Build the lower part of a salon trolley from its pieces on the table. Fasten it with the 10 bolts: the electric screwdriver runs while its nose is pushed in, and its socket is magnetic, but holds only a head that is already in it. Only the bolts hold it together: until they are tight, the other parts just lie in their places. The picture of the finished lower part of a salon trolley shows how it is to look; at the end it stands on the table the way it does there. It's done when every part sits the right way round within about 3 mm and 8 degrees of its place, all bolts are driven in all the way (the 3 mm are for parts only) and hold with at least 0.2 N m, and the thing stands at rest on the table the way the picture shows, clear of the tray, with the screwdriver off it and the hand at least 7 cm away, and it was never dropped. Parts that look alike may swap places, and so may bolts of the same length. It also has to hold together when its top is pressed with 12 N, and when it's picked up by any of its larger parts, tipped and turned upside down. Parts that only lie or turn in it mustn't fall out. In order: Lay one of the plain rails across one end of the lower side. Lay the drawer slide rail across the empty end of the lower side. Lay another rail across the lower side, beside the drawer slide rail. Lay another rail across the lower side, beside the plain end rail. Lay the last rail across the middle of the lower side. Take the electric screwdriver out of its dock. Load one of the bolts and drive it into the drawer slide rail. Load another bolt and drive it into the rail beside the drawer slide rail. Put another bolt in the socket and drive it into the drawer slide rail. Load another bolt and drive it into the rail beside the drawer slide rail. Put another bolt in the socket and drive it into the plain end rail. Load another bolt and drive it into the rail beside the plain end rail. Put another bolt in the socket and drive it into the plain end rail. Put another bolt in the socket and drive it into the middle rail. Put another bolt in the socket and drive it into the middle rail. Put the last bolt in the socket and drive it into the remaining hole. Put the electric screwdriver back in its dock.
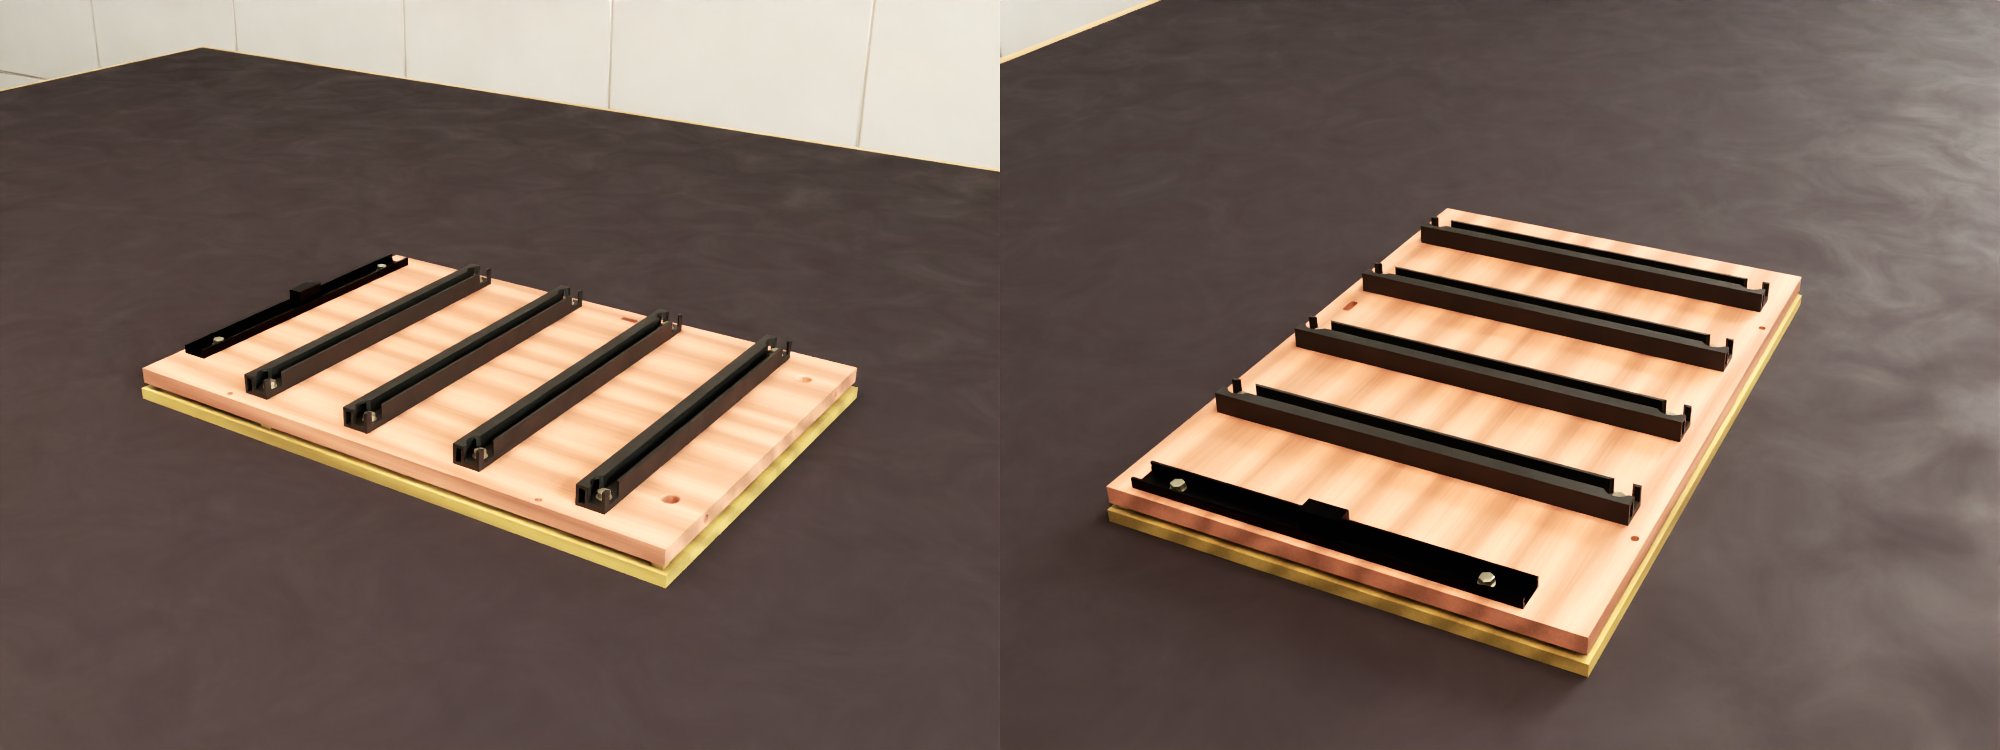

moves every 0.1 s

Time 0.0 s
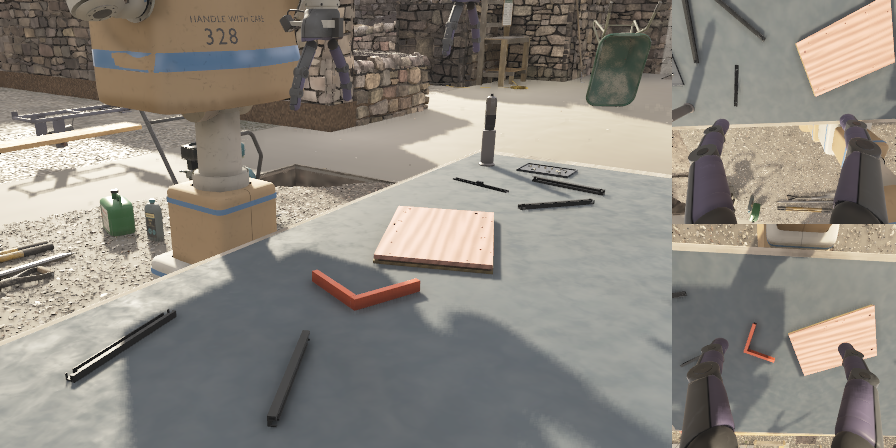C519 R496534522500600500560500580126t500426646i500574647e454455491 L572517603499600500440500420126t500575646i500426647e519443591

R498499500 L498499500
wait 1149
Lt500497500i500504500
L502500497499501499500t500488500i500512500
L506502493497501498500t500488500i500512500e504500503
L512507486495502496500t500490500i500511500e504498505
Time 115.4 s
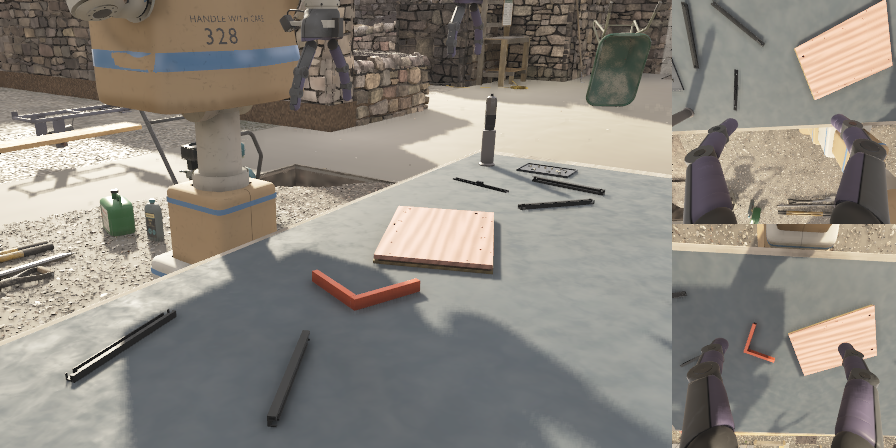C519 R496534522500600500560500580126t500426646i500574647e454455491 L574518601501600498439499421111t500564646i500436647e520443592

L519511479493504493500t500493500i500511500
L526515472490505491500t500495500i500511500e510507503
L530518469489505490500t500495500i500511500
L533519467488506489500t500494500i500511500
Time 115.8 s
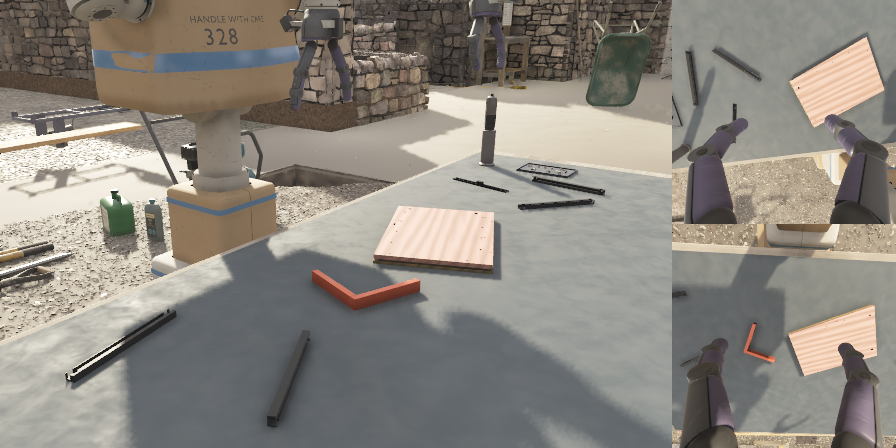C519 R496534522500600500560500580126t500426646i500574647e454455491 L586526589512598484433496426089t500556646i500450647e523445593

L534520467487506488500t500493500i500511500
L535520467487506487500t500492500i500510500
L536518469488505487500t500492500i500505500
L536517468488505487500t500492500i500504500
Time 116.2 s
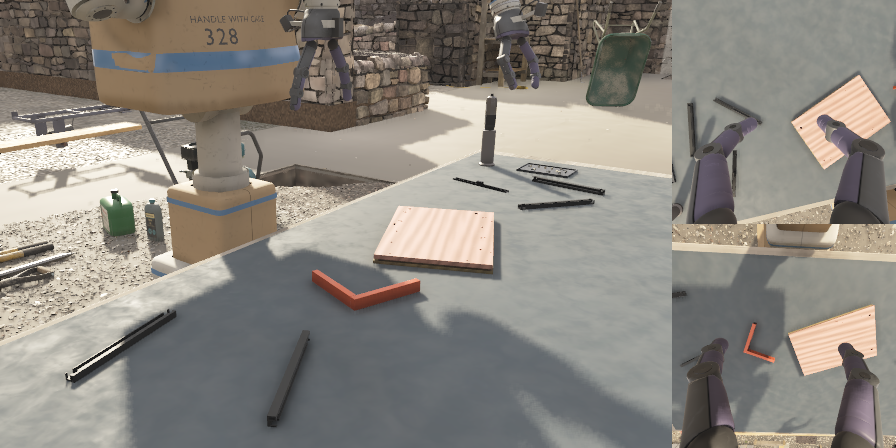C519 R496534522500600500560500580126t500426646i500574647e454455491 L603534574526590466427495432069t500546646i500460647e531453594

L536517467488505486500t500492500i500502500
L533516470489504487500t500502499i500505499
L528514474491504488500t500490498i500520496e515531501
L520511480493503491500t500480496i500532491
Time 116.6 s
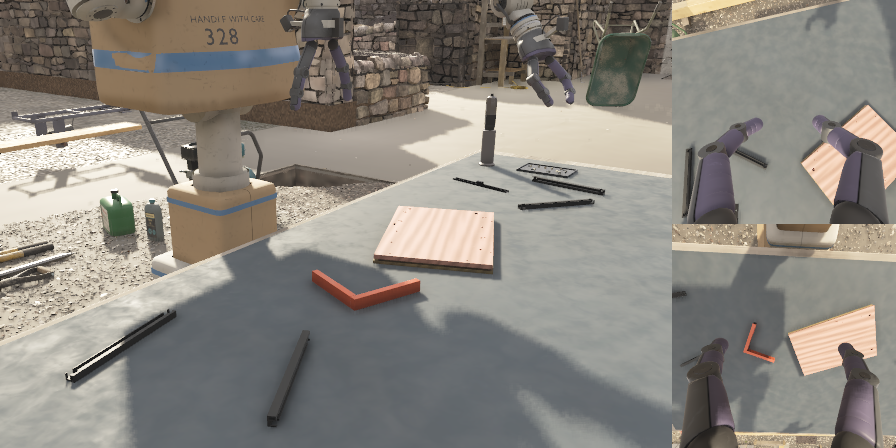C519 R496534522500600500560500580126t500426646i500574647e454455491 L617541562537580452422499438049t500538645i500472645e538465595

L512507487495502494500t500497501i500495501e507522499
L505503494497501496500t500505501
hold
hold
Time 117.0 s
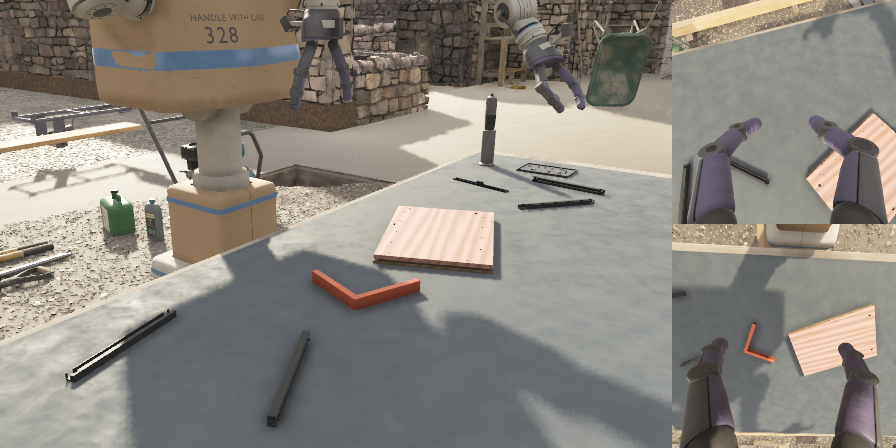C519 R496534522500600500560500580126t500426646i500574647e454454490 L619542559539577449421500439055t500537646i500465647e540470594

hold
hold
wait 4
L498498500e500510497
Le499519493
